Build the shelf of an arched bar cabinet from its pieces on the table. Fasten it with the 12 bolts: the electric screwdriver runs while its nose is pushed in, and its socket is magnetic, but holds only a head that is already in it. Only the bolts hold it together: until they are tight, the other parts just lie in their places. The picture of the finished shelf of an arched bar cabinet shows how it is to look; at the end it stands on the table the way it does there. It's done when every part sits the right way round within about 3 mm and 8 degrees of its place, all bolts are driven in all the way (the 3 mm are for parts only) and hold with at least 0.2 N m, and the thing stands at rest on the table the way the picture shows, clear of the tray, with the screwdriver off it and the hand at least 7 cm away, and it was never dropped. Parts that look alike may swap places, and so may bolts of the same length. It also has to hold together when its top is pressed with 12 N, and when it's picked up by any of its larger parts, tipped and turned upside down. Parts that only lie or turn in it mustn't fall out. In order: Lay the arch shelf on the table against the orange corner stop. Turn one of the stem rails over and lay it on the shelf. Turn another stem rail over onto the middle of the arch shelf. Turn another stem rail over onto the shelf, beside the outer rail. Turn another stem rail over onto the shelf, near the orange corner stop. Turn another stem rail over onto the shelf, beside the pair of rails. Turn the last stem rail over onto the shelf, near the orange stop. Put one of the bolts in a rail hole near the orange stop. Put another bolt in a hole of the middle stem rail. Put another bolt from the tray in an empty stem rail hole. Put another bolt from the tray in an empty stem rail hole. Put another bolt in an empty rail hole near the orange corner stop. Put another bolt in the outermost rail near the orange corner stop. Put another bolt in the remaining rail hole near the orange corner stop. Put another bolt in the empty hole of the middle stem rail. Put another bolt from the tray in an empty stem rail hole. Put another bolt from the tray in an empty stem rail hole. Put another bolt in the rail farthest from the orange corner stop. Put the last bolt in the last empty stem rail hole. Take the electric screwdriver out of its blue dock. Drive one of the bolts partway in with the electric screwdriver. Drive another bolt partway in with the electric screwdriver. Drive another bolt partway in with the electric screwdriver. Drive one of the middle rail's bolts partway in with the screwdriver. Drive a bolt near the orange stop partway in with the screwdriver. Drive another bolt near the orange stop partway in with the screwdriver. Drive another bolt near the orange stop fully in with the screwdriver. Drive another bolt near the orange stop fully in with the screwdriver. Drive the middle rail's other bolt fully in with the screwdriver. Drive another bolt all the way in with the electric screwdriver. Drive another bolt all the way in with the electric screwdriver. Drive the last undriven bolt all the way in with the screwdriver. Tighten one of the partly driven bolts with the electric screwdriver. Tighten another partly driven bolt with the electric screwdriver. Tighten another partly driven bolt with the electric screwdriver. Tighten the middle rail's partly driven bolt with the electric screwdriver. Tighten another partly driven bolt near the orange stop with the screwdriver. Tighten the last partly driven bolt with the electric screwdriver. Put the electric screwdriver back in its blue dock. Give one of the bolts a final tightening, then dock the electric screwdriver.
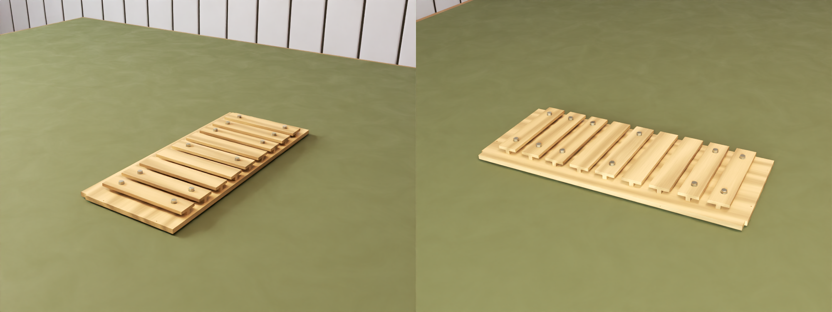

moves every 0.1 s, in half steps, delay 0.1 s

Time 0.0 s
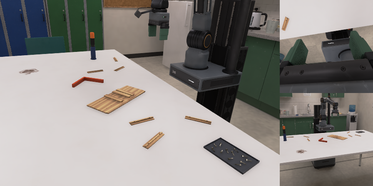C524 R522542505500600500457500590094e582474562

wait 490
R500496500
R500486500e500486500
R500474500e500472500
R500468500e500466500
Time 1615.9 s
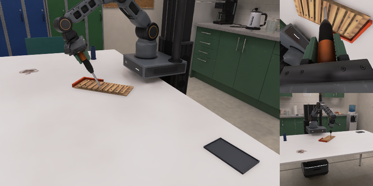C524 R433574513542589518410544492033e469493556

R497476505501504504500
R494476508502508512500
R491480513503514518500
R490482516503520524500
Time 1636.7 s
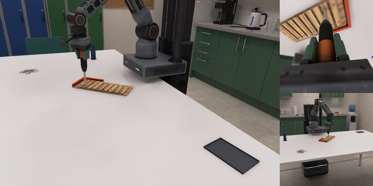C524 R428574521507599512412500548033e479481564

hold
R499500502
hold
R494500502
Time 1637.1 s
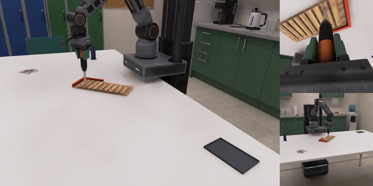C524 R428573521507599512412500548033e479481565

R492500502
R493500504
R493500504
hold
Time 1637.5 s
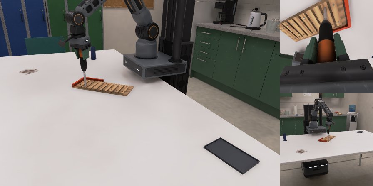C524 R428573522509599512412502548033e478482565

R496500501
R500500500
hold
hold
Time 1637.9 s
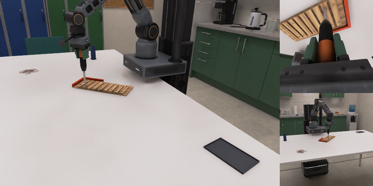C524 R428573522508599512412501548033e478482565

hold
hold
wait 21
R497500503
R495500504
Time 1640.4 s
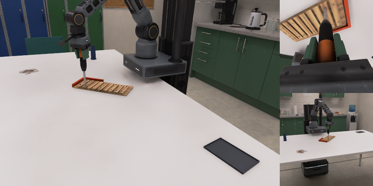C524 R428573522508599512412502548033e478482565

R491500505
R491500505
R491500505
hold
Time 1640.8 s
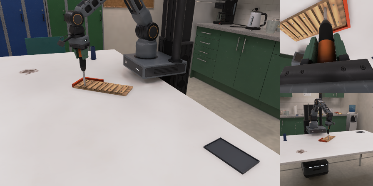C524 R427573522509599511413503548033e477482565

hold
R498500501
R500500500
R502500499
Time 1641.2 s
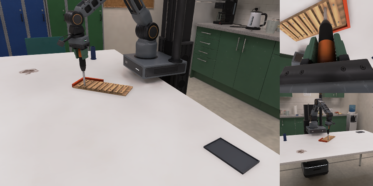C524 R427573522509599511413502548033e477482565

hold
R501500502
hold
hold
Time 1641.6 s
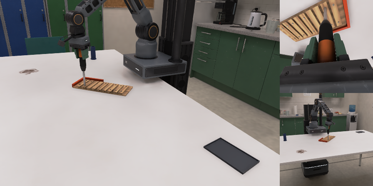C524 R427573522508599512413501548033e478482565

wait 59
R499502502
R495502504500500500500
R490502507499500496500
R482502510498500492500
R478504511496500489500
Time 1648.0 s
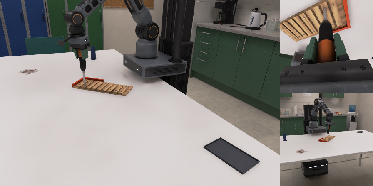C524 R426573523511599510413505548033e476483565

R477504513495502489500
R477504513495502489500
R477504513495500489500
R475506514494500487500
